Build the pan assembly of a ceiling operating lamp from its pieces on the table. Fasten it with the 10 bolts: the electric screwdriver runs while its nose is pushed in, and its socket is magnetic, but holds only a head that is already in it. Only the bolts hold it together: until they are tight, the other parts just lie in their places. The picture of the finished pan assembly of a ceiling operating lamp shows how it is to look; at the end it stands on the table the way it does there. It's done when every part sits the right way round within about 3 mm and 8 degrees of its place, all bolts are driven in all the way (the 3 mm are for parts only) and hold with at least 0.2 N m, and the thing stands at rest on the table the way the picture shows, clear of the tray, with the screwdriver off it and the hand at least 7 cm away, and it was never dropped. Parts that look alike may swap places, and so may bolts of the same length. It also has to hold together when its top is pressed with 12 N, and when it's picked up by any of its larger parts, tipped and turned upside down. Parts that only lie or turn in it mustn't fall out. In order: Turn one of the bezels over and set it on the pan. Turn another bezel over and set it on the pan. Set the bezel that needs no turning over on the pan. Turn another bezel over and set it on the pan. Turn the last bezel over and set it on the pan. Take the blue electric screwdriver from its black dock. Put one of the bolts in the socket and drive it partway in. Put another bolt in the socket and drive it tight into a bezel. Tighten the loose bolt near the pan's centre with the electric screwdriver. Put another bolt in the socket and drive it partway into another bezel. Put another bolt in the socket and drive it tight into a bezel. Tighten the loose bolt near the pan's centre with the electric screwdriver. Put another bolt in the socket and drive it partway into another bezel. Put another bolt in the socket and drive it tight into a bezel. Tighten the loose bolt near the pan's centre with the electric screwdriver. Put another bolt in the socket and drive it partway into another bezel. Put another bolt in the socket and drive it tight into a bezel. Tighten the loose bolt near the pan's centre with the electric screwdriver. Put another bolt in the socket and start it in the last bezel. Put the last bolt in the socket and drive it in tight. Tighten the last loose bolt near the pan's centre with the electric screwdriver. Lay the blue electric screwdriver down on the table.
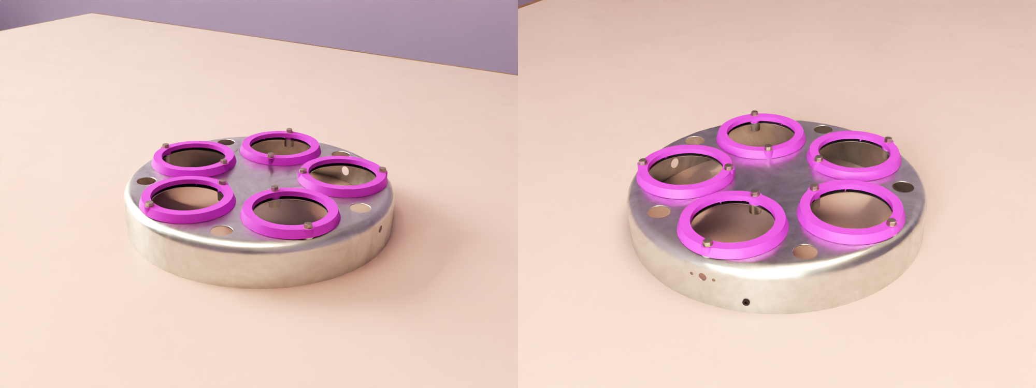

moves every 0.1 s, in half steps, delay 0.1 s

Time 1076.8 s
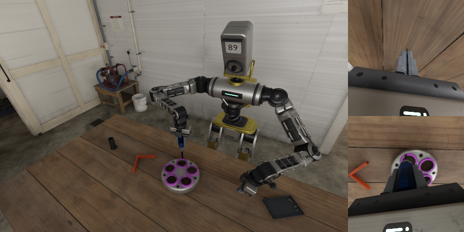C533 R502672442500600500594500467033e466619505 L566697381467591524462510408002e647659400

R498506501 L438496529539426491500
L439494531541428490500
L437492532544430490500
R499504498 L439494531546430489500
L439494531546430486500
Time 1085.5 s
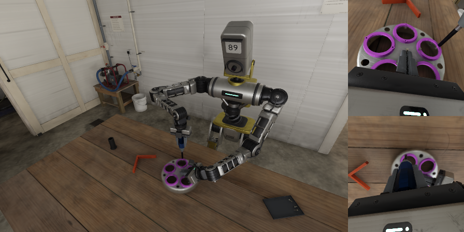C533 R502674442499600500594500467033e466619504 L499702416430552549558501581002e598672428

hold
hold
hold
hold
hold
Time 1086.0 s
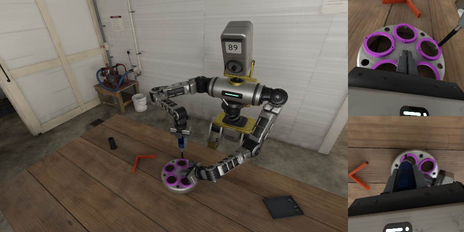C533 R502674442499600500594500467033e466619505 L499702416430552549558501581002e598672428

hold
hold
hold
hold
hold
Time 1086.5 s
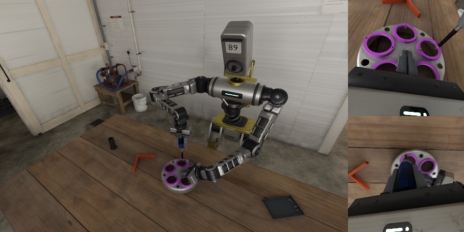C533 R502674442499600500594500467033e466619505 L499702416430552549558501581002e598672428

hold
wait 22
R497508499
R497510499
hold
hold
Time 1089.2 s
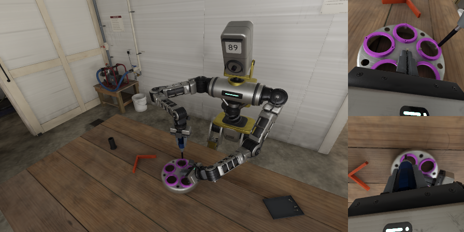C533 R502674442500600500594500467033e466620505 L499702416430552549558501581002e598672428

hold
hold
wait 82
R499502498
R500494500
R498490501
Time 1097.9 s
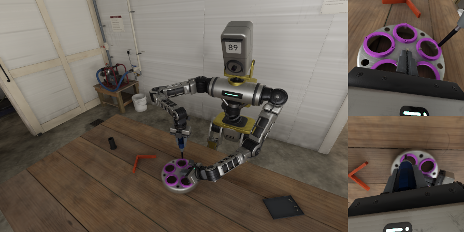C533 R502673442500600500594500467033e466619505 L499702416430552549558501581002e598672428

R498486501
R498478497
R498472489
R496478479
R492486467
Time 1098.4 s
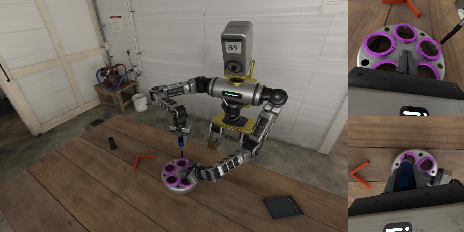C533 R502669441500600500594500467033e466617503 L499702416430552549558501581002e598672428

R493494459e507492467
R492496455
R493496459
R493494464
R495492467
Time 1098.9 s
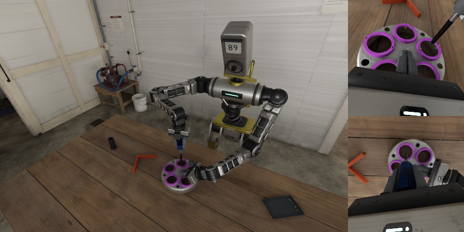C533 R500668431500600500594500467033e468616494 L499702416430552549558501581002e598672428

R495492467
R494496476
R497498488
hold
hold
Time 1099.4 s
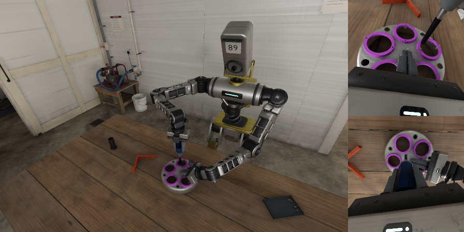C533 R499666425500600500594500467033e470616491 L499702416430552549558501581002e598672428

hold
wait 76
R500504500
R501510502
R502516503
R502516503
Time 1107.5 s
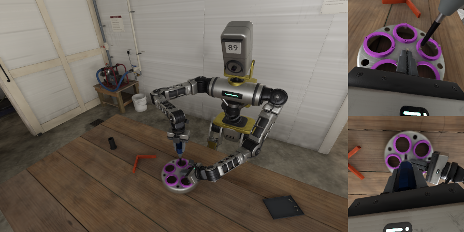C533 R499669425500600500594500467033e470617491 L499702416430552549558501581002e598672428

R499514503
R498510501
R499508498
R499508498
R499508498
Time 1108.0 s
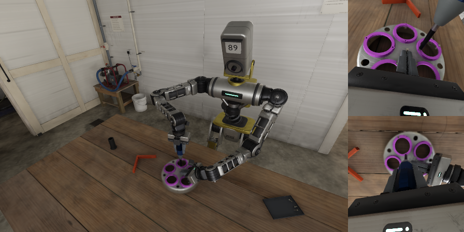C533 R499672426500600500594500467033e470619491 L499702416430552549558501581002e598672428

R497508499
R499510498
R500510500
R500510500
hold
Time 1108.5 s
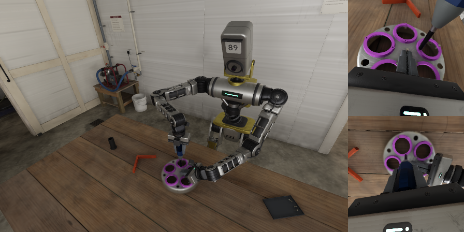C533 R499672425499600499594501467033e470619491 L499702416430552549558501581002e598672428

hold
R500508500
hold
hold
R500508500
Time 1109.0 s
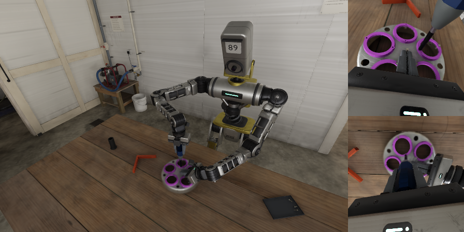C533 R499673426499600500594500467033e470619491 L499702416430552549558501581002e598672428

hold
hold
hold
R499508498
hold
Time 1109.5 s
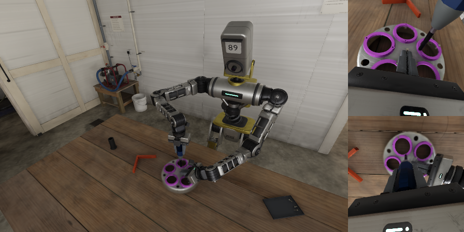C533 R499673426499600500594501467033e470619491 L499702416430552549558501581002e598672428

hold
R500508500
R500510500
hold
hold
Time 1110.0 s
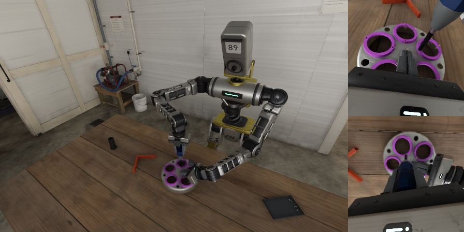C533 R499673426499600500594501467033e470620491 L499702416430552549558501581002e598672428

R498510501
hold
hold
hold
R499510498
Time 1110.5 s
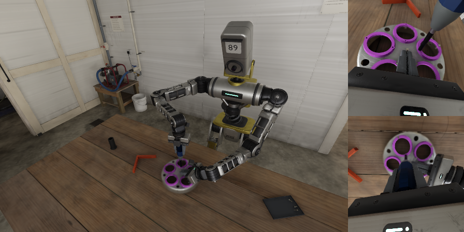C533 R499674426500600500594500467033e470620491 L499702416430552549558501581002e598672428

hold
hold
hold
hold
hold
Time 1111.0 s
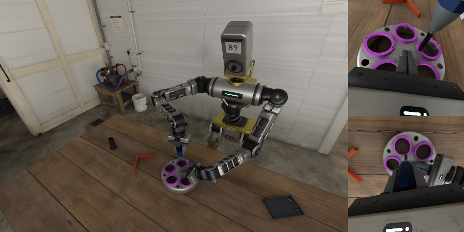C533 R499674426500600500594500467033e470620491 L499702416430552549558501581002e598672428

hold
hold
hold
hold
hold
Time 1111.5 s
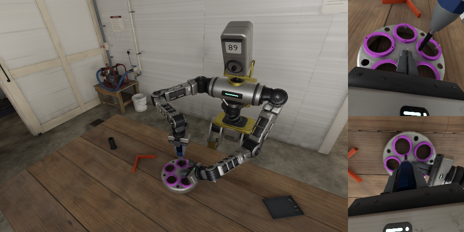C533 R499674426500600500594500467033e470620491 L499702416430552549558501581002e598672428

hold
hold
hold
hold
hold
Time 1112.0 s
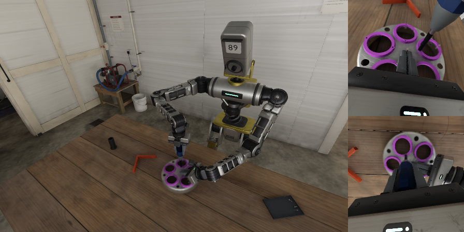C533 R499674426500600500595500468033e470620491 L499702416430552549558501581002e598672428

hold
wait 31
R500504500
R499498498
R499492498
R497490499
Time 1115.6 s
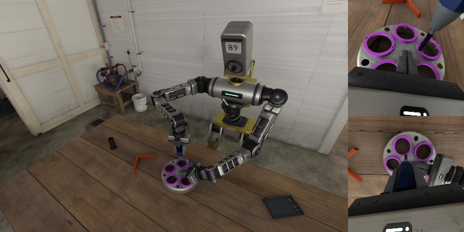C533 R499673426500600500594500467033e470620491 L499702416430552549558501581002e598672428

R498482501
R500474500
R500476500
R500484500
Re500490500
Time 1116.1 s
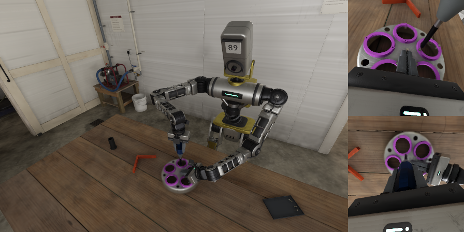C533 R499669426500600500594500467033e469618491 L499702416430552549558501581002e598672428

R499500498 Le499502503
hold
hold
hold
R500498500
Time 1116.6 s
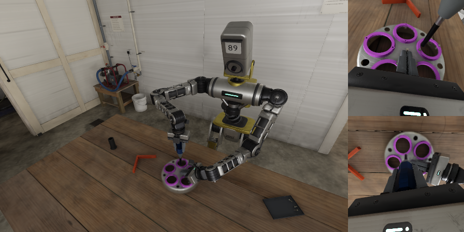C533 R499668426500600500594500467033e469618491 L499702416430552549558501581002e598672428

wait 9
L503512501
R499484498 L503502501
R500464500e499478498 L504488499
R507444493 L513468494
R516436485 L522450486
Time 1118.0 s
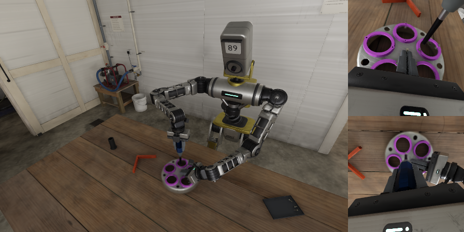C533 R499664426500600500594500467033e470614491 L500700416431553549558500582002e599673428

R530448469 L541450471
R541476454 L561462458
R548496445 L571484448
R549504444 L574508445
R549504444 L568522451502500503500
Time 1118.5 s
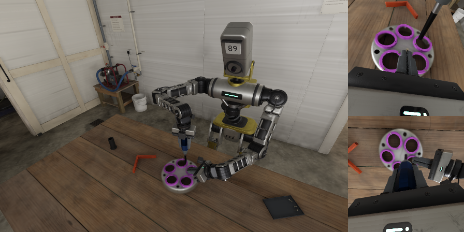C533 R509656415500600500594500467033e477611476 L514691406431553549558501582002e608675423

R551504443e544494443 L559522462505500508500
R551502443 L540516474509500513500e528500496
R549500444 L523510485513500516500
R541500454 L512506492513500520500
R530508466 L504508499515500519500
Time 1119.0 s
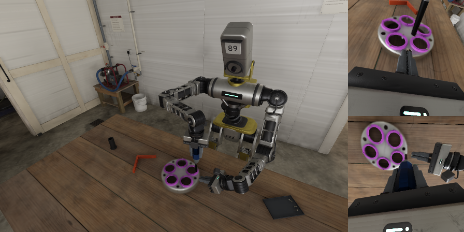C533 R522657400500600500594500467033e489609462 L525695398426542552558500582002e615676422

R517502479 L500502500515500519500
L498500501513500520500
L499500503513500520500
L498498501512500518500
L500498500508500512500
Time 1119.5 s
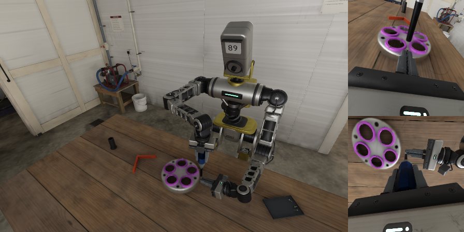C533 R525658396500600500594500467033e491609460 L525696398420520556558500582002e613676423

hold
hold
hold
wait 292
R501502502
R502510503
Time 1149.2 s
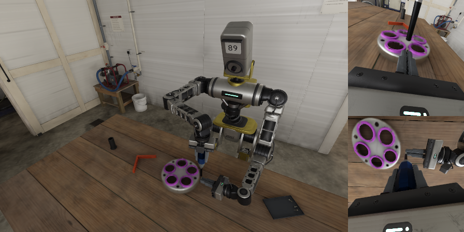C533 R525658396500600500594500467033e491610460 L525696398419516557558500582002e613676423

R502516503
R501516504
R499514503
R499510503
R500506500
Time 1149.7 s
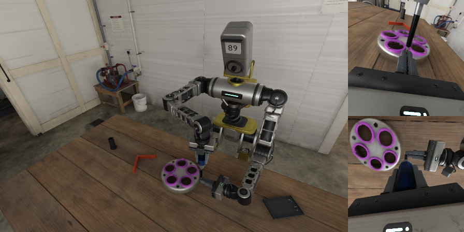C533 R525662397500600500594500467033e491612460 L525696398419516557558500582002e613676423

R500504500
R502504499
R502504499
R501506502
R501510502
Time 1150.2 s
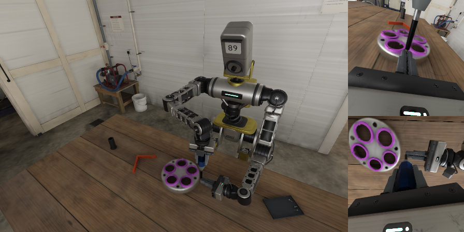C533 R525663397500600500594500467033e491613460 L526696398419517557558500582002e613676423

R500512500 L498496501501500502500
R500514500
hold
L500492500
L500492500
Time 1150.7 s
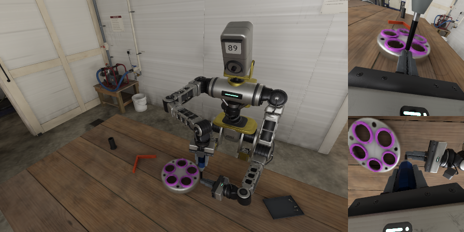C533 R526665397500600500595500467033e491614460 L525696398419517557558500582002e613676423

R498506501
R498504501
R498498501
R500496500
R500496500
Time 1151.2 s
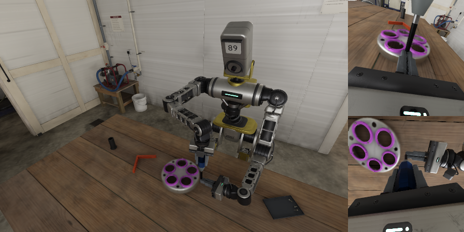C533 R525664397500600500595500467033e491613460 L525696398419517557558500582002e613676423

hold
hold
hold
hold
hold
hold
hold
hold
hold
R500498500
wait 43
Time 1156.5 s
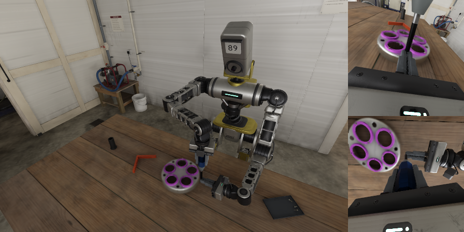C533 R526664397500600500594500467033e491613460 L525696398419516557558500582002e613676423

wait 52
L500500500500500500514
L500500500500500500509
hold
hold
R497492502 L507496496
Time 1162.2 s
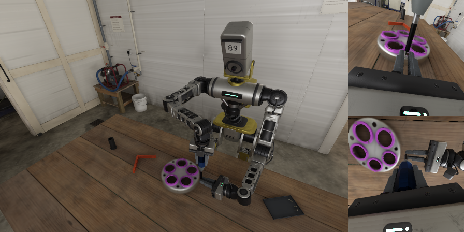C533 R525664397500600500594500467033e491613460 L525696398419516557558500582011e613676423

R489482509 L520488487497500499500
R472482519 L543484479485502495500
R450494533 L566488473466506489504
R433506544 L583498474447512482503
R424510548 L592508476431520476500
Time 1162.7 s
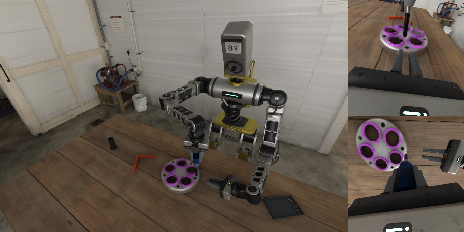C533 R516663403500600499594500467033e483613468 L539693392424535554562514577014e623677421

R422510549 L597514480425526473500
R422510549 L597512480425532470500
R426510548 L597510480430538470503
R430510546e467500560 L601508479434546469500
R441508538 L604508480440552470500e567466471
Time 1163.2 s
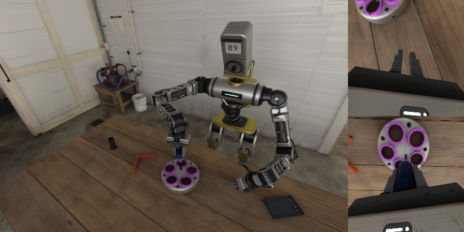C533 R496666416500600500594500467033e472615485 L565696386454583532587534535017e642673413

R457504526 L607504477444558472500e576450469
R477500513 L607504477450566475500e585436468
R492500505 L607506477460572479500
R498498501 L606502479469574482505
L605500481476578485500
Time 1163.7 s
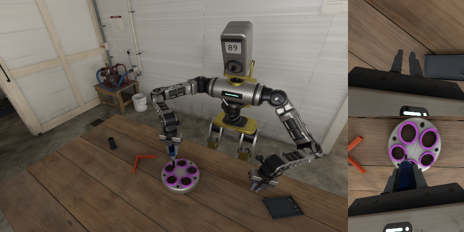C533 R489667420500600500594500467033e470615490 L593697380486599509592516465022e664658407

L602500484481582489497
L600502485486586493500
L599502483489586495500
L596502482492586496500
L587510483495580496500
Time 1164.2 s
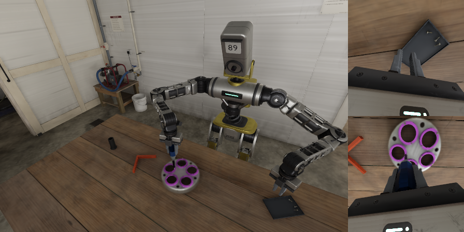C533 R489667420500600500594500467033e470615490 L620698375497600502541503409019e684638410

L577524486495568496500
L553534489498546497500
L527536497499524498500
L509528499
hold
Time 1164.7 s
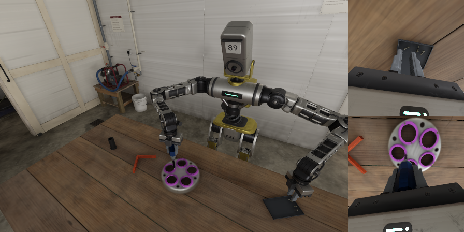C533 R489667420500600500594500467033e470615490 L632705373500600500505500400019e690629412

hold
hold
hold
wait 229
R501504502 L500500500500488500500
R502512503 L500502500500474500503
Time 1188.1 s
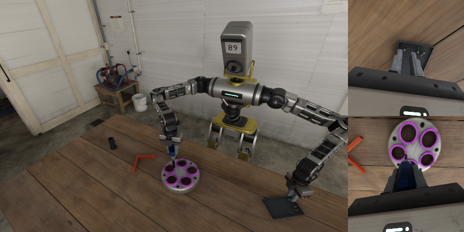C533 R489667420500600500594500467033e470615490 L632706373500600500507500400019e689630412

R501512502 L502504499500460500500
R500506500 L502504499500448500495
R500502500 L503502498500444500500
R500502500 L503502498500442500494
L502504499500442500500
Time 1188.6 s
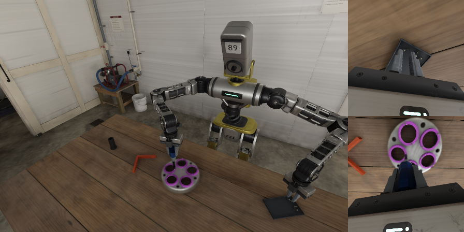C533 R490670420500600500594500467033e470616490 L632706373500600500547500412016e689631412

R502500499 L502504499500442500500
L502504499500444500500
R502498503 L503504498500444500500
R501498504 L503504498500442500500
R498498504 L501504497500442500497
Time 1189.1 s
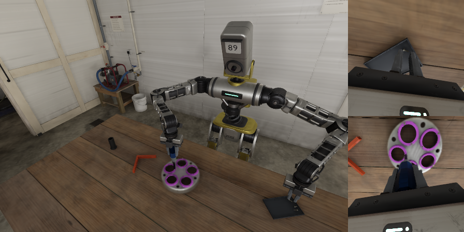C533 R490670421500600500594500467033e470616490 L633707372500600500586500448016e689633413

R496498501 L501504497500444500507
R495498496 L502504499500444500500
R497498495 L503504498500442500500
R501498494 L502504496500442500500
R505498497 L501504497500448500500
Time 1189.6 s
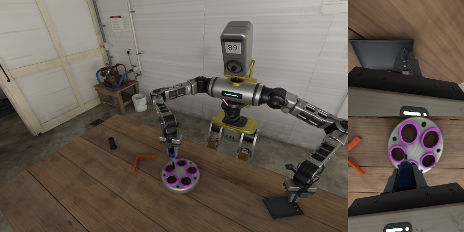C533 R489670420500600500594500467033e470616490 L633708372500600500600500499013e689636414

R507498500 L499504498500456500503
R505498504 L502506499500472500500
R503498505 L503510501500486500495
R499500503 L501510502
R496500501 L500508500
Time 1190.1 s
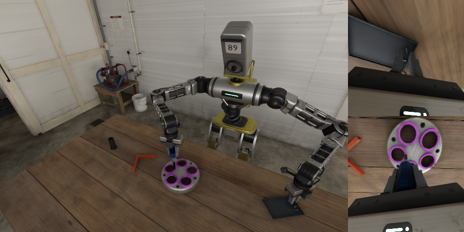C533 R490670420500600500594500467033e470616490 L633710371500600500596500528011e689639415

L500506500
L500506500
L500508500
L500508500500500500500
hold
hold
